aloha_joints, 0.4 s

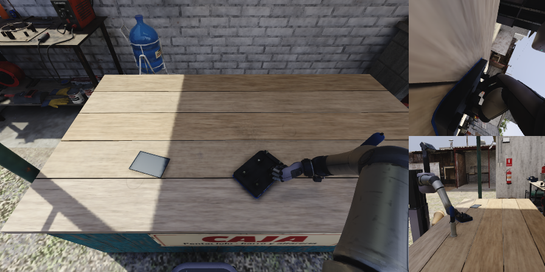R joints 100 40 -1 67 -133 79 -39, 481 -268 33, 64 54 -55, -65 76 0, 0, tips 14 34 90, 16 45 92, 5 38 54, -9 35 48. Torso joints 753. Base. Head 0 50. Camera 128 -2 662, 64 0 -77, 0 -100 0
[1.750, 0.699, -0.009, 1.169, -2.327, 1.373, -0.680, 0.00, 0.014, 0.034, 0.090, 0.016, 0.045, 0.092, 0.005, 0.038, 0.054, -0.009, 0.035, 0.048, 0.753, 0.000, 0.000, 0.000, -0.001, 0.871]

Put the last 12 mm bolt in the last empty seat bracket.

[1.734, 0.697, -0.004, 1.161, -2.323, 1.373, -0.686, 0.00, 0.015, 0.036, 0.088, 0.016, 0.042, 0.090, 0.005, 0.037, 0.055, -0.009, 0.035, 0.048, 0.753, 0.000, 0.000, 0.000, 0.000, 0.871]
